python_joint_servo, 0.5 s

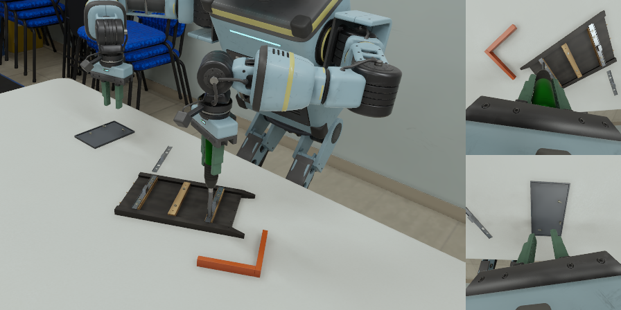R joints 118 66 -93 124 -93 87 -138, 423 -300 863, 0 0 -100, 27 -96 0, 30. L joints 125 36 -91 92 95 -92 36, 554 188 923, -1 0 -100, -33 -94 0, 31. Torso joints 363. Base. Camera 1243 747 1461, -70 -51 -50, -62 78 8
right.servo_j([2.068, 1.152, -1.615, 2.163, -1.624, 1.514, -2.405])
right.gripper.move(0.030)
left.servo_j([2.187, 0.630, -1.589, 1.597, 1.649, -1.608, 0.633])
left.gripper.move(0.031)
torso.move(0.363)
base.move(0.000, 0.000, 0.000)

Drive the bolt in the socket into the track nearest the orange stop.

right.gripper.move(0.029)
left.servo_j([2.187, 0.632, -1.589, 1.601, 1.645, -1.604, 0.635])
left.gripper.move(0.000)
